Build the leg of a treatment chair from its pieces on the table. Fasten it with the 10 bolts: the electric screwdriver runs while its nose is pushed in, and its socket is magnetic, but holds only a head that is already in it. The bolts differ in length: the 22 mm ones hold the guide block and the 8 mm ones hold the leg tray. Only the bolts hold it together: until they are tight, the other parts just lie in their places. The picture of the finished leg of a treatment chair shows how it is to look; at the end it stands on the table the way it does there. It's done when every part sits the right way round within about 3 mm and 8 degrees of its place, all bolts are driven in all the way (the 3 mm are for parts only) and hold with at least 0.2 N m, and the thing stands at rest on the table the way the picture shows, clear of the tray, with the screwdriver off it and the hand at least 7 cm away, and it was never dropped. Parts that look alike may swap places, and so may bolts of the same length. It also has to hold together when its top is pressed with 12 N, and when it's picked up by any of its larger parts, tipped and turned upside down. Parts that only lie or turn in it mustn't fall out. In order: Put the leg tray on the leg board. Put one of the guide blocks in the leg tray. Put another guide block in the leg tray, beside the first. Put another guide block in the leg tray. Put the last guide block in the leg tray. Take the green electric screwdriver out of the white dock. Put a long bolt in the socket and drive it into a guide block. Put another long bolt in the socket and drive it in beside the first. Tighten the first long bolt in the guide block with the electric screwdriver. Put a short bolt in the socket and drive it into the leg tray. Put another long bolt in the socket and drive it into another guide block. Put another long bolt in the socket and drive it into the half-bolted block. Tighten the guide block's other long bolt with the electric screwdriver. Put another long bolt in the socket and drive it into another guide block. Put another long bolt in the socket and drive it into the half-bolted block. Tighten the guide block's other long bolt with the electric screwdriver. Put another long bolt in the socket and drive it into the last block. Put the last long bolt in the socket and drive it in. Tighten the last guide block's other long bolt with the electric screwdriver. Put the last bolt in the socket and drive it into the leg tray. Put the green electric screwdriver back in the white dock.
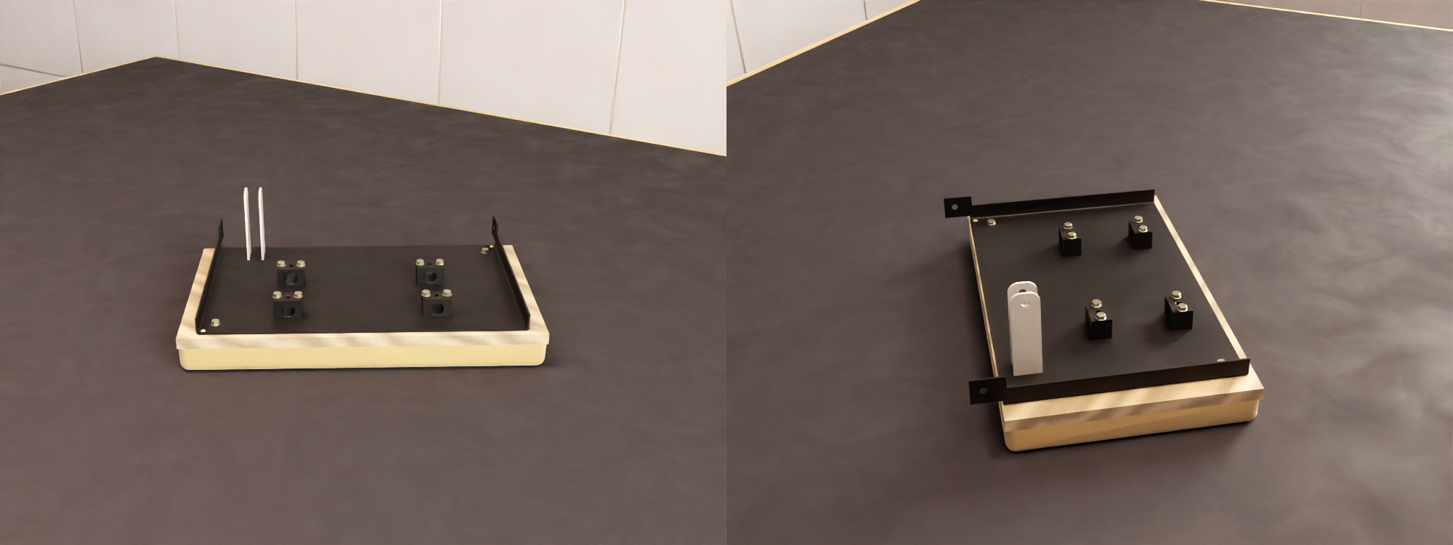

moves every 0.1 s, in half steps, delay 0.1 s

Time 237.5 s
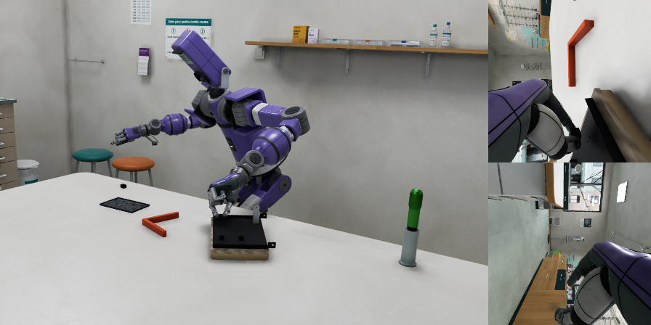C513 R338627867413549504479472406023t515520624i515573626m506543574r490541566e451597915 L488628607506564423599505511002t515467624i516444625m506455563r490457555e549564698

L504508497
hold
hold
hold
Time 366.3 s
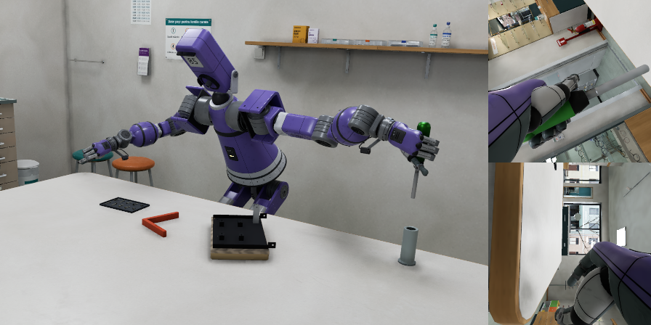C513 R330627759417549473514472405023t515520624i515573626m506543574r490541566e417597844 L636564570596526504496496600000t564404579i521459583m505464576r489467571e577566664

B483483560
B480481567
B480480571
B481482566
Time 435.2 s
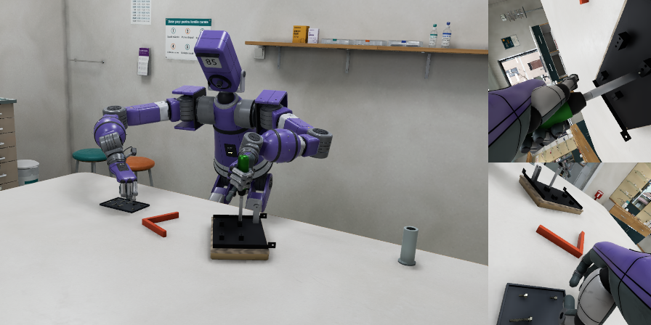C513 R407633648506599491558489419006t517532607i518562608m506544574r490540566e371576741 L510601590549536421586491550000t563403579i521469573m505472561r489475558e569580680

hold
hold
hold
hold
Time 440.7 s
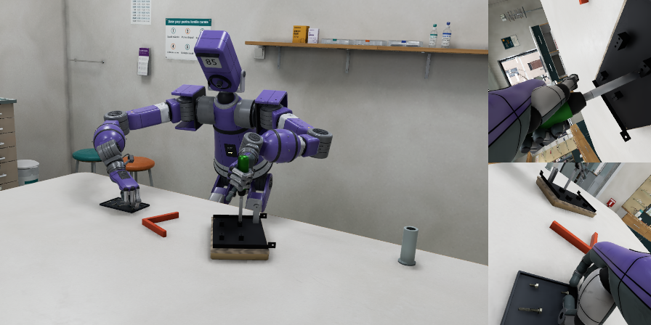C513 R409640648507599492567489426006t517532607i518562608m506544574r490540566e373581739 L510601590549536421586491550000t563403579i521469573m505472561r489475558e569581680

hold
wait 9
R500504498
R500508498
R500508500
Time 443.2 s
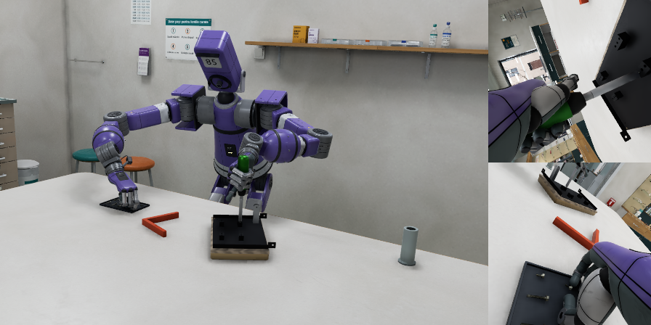C513 R406641650507599492567489426007t518532605i518563608m506544574r490540566e372582741 L510601591549536421586491550000t563403579i521469573m505472561r489475558e569581680

R500504502
R496506503t500499501
Rt500499501
Rt500499501
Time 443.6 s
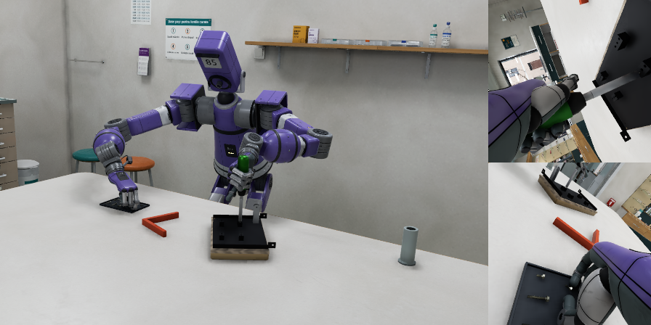C513 R407641651507599492567489426007t518531606i518563608m506544574r490540566e373589743 L510601591549536421586491550000t563403579i521469573m505472561r489475558e569581680

hold
Rt500499502
hold
hold
Rt499498502
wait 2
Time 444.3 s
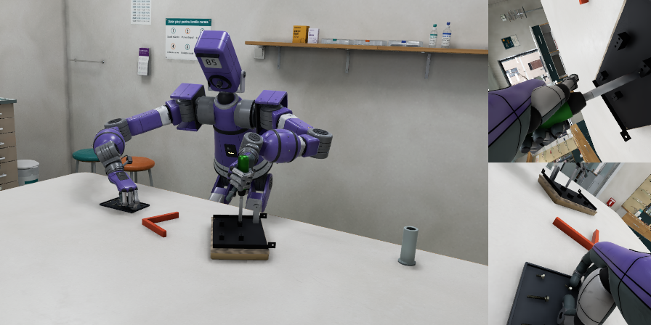C513 R407641651507599492567489426007t518531606i518563608m506544574r490540566e373589743 L510601591549536421586491550000t563403579i521469573m505472561r489475558e569581680

hold
hold
Rt499498501
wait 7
Rt499498502
hold
hold
hold
hold
hold
hold
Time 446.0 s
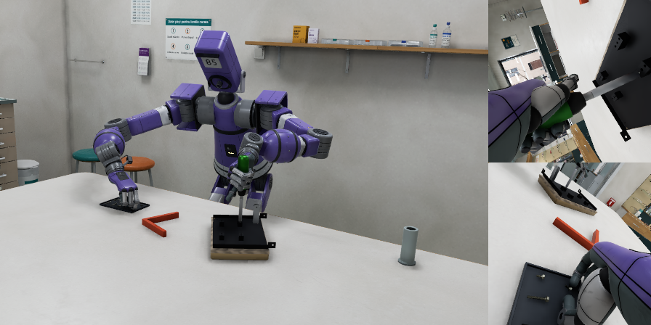C513 R407641651507599492567489426007t518531607i518563608m506544574r490540566e373589743 L510601591549536421586491550000t563403579i521469573m505472561r489475558e569581680

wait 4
Rt499497501
hold
hold
hold
Rt500498501
hold
Rt500499501
Rt500499500
hold
hold
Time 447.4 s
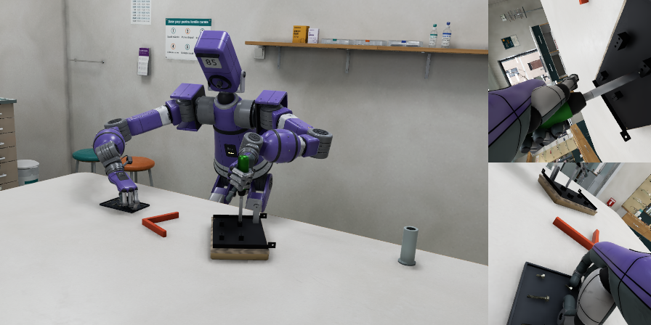C513 R407641651507599492567489426007t518531605i518563608m506544574r490540566e373589743 L510601591549536421586491550000t563403579i521469573m505472561r489475558e569581680

hold
Rt499499501
hold
Rt500499500
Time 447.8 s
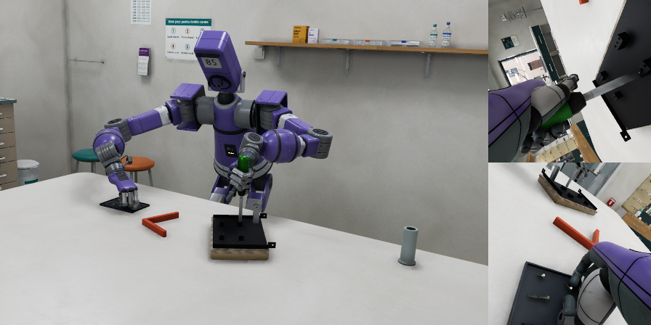C513 R407641651507599492567489426007t517531605i518563608m506544574r490540566e373589743 L510601591549536421586491550000t563403579i521469573m505472561r489475558e569581680

Rt500499500 L500500500500498500500
L500496502500496500500
L500496502500490500500
L503496504500484500500
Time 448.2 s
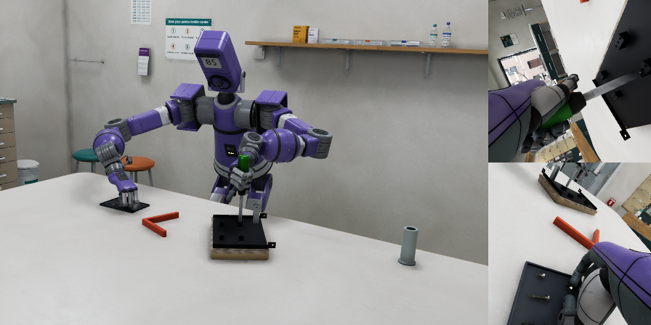C513 R406642651507599492567489426007t518531605i518563608m506544574r490540566e373589743 L510601591552536423585491553000t563403579i521469573m505472561r489475558e569581680

L503496504500484500500
Rt499499501 L503494504500488500500
L500494500500492500500
hold
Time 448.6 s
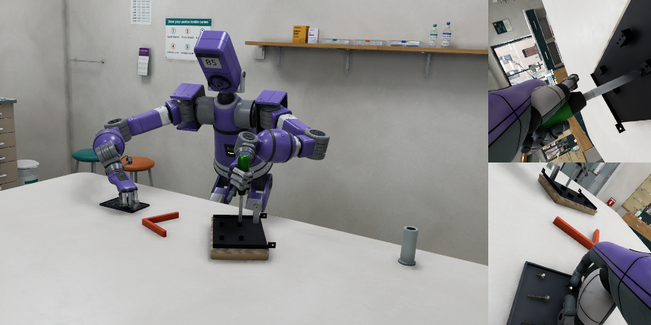C513 R407642651507599492567489426007t517531605i518563608m506544574r490540566e373589743 L511600591559535427579491560000t563403579i521469573m505472561r489475558e566581679

L500496500
L502498502
L500498502
L498498502
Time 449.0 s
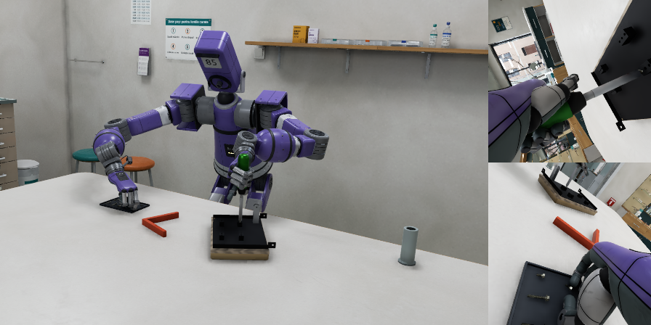C513 R406642651507599492567489426007t517531605i518563608m506544574r490540566e373589743 L511600592559535428579491560000t563404579i521469573m505472561r489475558e566581678

hold
Rt500498501 L498498500
L500496500
L500494500
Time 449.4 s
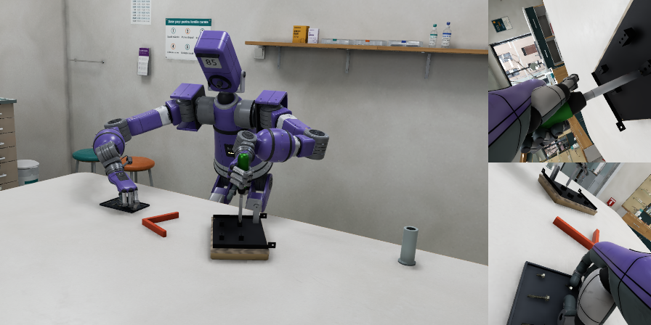C513 R407642651507599492567489426007t517531605i518563608m506544574r490540566e373589743 L511600592559535428579491560000t563404579i521469573m505472561r489475558e566581678

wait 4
Rt500498501
hold
hold
Rt500498501
hold
hold
Rt500497501
hold
hold
hold
L500498500
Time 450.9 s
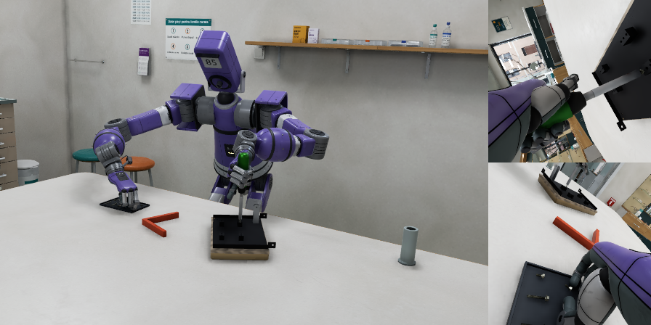C513 R407641650507599492567489426009t517529605i518563608m506544574r490540566e373589743 L511599592559535428579491560000t563404579i521469573m505472561r489475558e566581678

L500494500
L500490500
Rt501497501 L500484500
L498480502
L498474500
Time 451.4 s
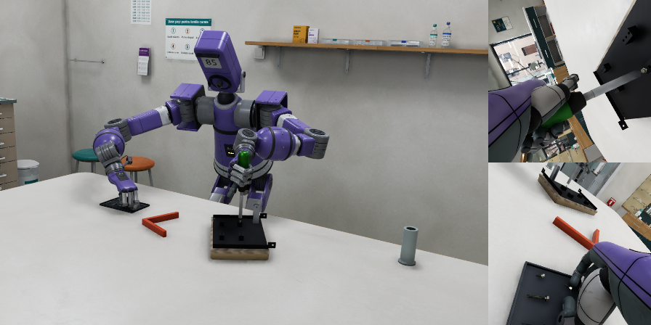C513 R406641650507599492567489426010t517528605i518563608m506544574r490540566e373589743 L511597592559535428579491560000t563404579i521469573m505472561r489475558e566580678

Rt500498501 L500468500e500480498
L500458500
Rt500498501 L500452500
Rt500498501 L498454500
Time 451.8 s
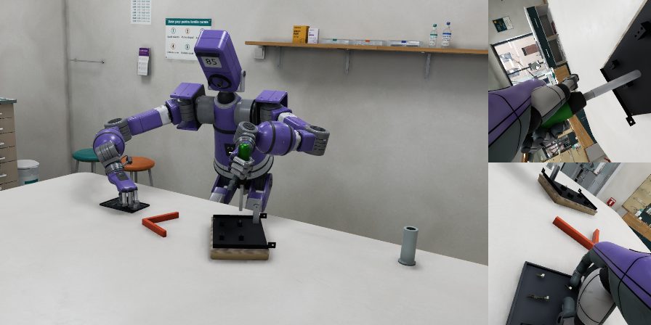C513 R406641650507599492567489426010t517528605i518563608m506544574r490540566e374589743 L511590592559535428579491560000t563404579i521469573m505472561r489475558e565576678

L498456500
Rt500497501 L498466500
L500478500
hold
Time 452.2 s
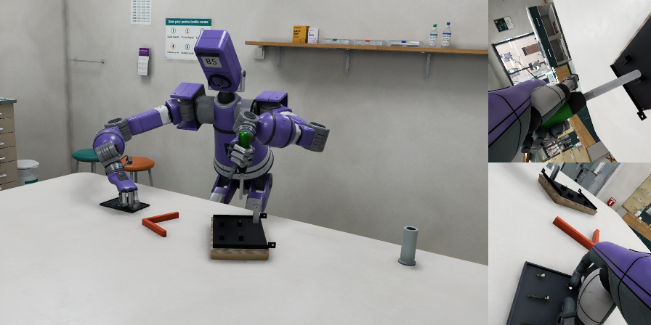C513 R406641650507599492567489426011t517527605i518563608m506544574r490540566e374589743 L511582592559536428579491560000t563404579i521469573m505472561r489475558e565574677

hold
L500498502
hold
Rt500497502
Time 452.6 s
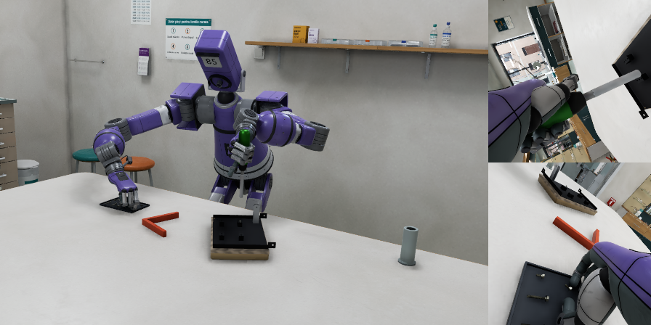C513 R407641650507599492567489426011t517527604i518563608m506544574r490540566e374589743 L511582592559535428579491560000t563404579i521469573m505472561r489475558e565574677

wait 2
Rt500497501
Rt500496501
hold
Rt500496502
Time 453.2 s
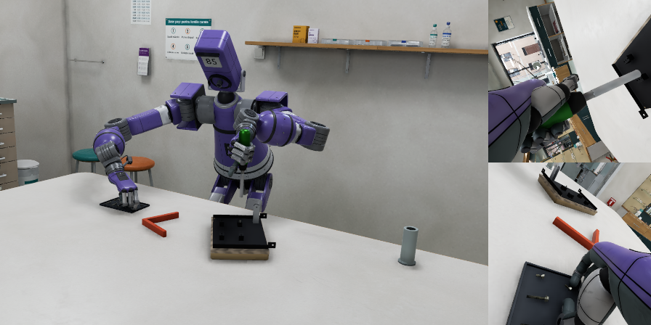C513 R407641650507599492567489426012t517526605i518563608m506544574r490540566e374589742 L511581592559535428579491560000t563404579i521469573m505472561r489475558e565574677

Rt500495503
Rt500497501
R498502502t500500502i500498500
R498498502t500508501
R499490508t500500501i501497499m500500499
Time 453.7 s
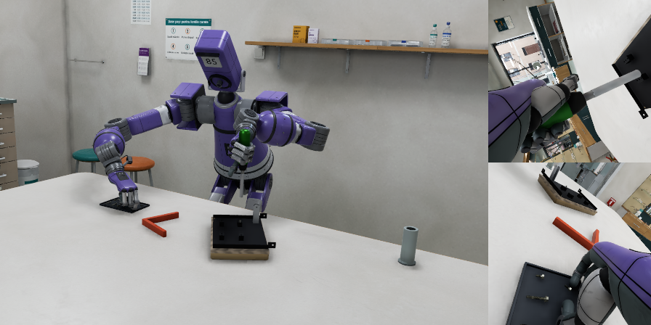C513 R406641651507599492567490426012t517526606i518562608m506544574r490540566e373588743 L511581592559535428579491560000t563404579i521469573m505472561r489475558e565574677

R499480518t500502499i501495498m500500497r500501498
R497470529t500503498i501494497r500500497
R496466537m500500497r500500497
R496468537t501504499m500500497r500500497
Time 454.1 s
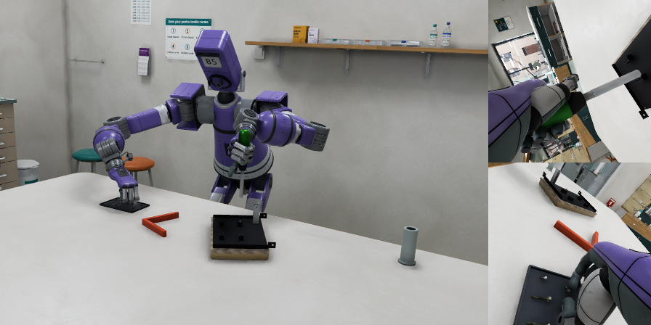C513 R406637655507599492567489426004t517530605i519556606m506544571r490540564e370586748 L511581592559535428579491560000t563404579i521469573m505472561r489475558e565574677

R499476529t500500502i499505503m500500502r500500503
R501486518t500501502i499506503m500500502
Rm500500502
R500498502m500500502
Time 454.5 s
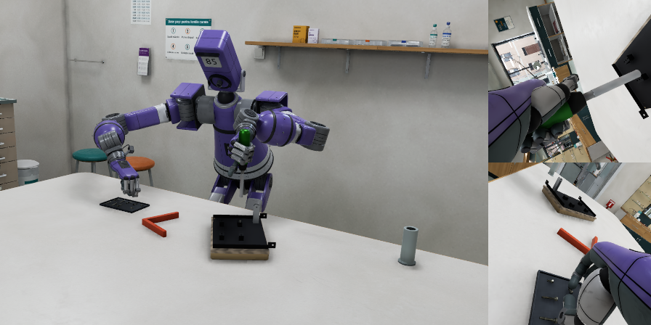C513 R406633660507599492567489426004t517532606i518560608m506544572r490540566e368584752 L511581592559535428579491560000t563404579i521469573m505472561r489475558e565574677

hold
hold
Rm500500501
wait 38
R500500500500496500500
R502506502502484502500
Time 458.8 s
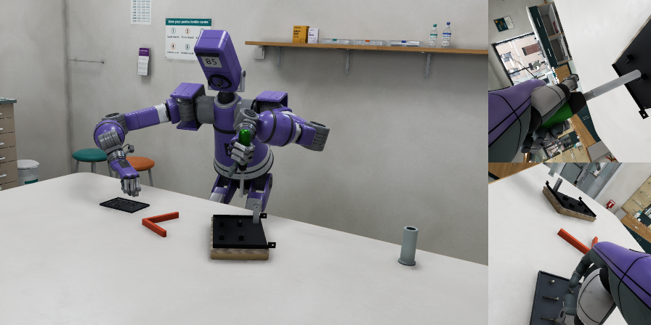C513 R406633660507599492567489427004t517533607i518561608m506543574r490540566e368584752 L511581592559535428579491560000t563404579i521469573m505472561r489475558e565574677

R507516503505468505500
R509524507505452507500
R514528510505446507500
R512528510505462505500
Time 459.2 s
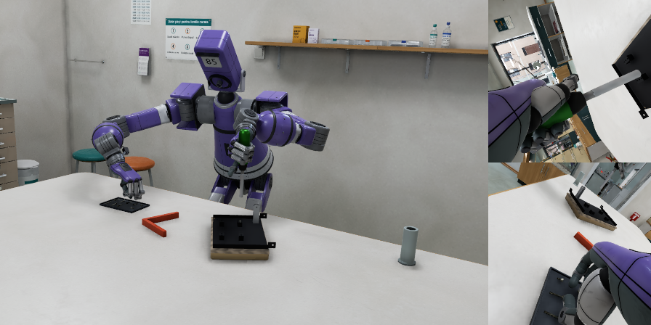C513 R408637661505600497586495449004t517533607i518561608m506543574r490540566e372587745 L511582592559535428579491560000t563404579i521469573m505472561r489475558e565574677

R510528509503482504500
R503522506500494502500
R500516502
R500508500
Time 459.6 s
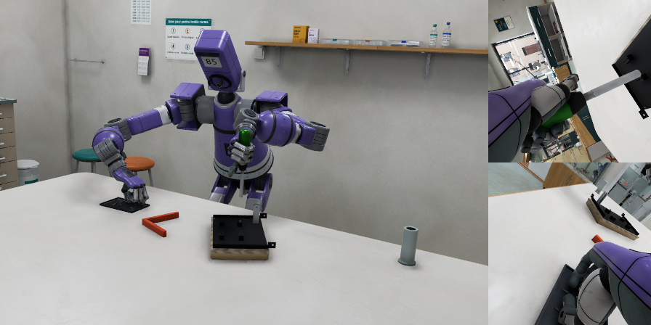C513 R409641663503600498590496457004t517533606i518561608m506543574r490540566e373589743 L511581592559535428579491560000t563404579i521469573m505472561r489475558e565574677

R500508500
hold
hold
hold
